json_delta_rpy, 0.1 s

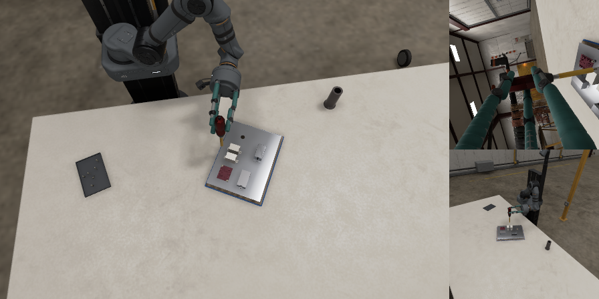R 515 312 218, 96 -28 0, -14 -47 -87, 45. Base. Camera 935 288 1002, -40 4 -92, 14 99 -2

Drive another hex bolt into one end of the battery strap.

{"arm": {"position": {"x": 0.2, "y": 22.0, "z": 0.1}, "grip": 0.23}}
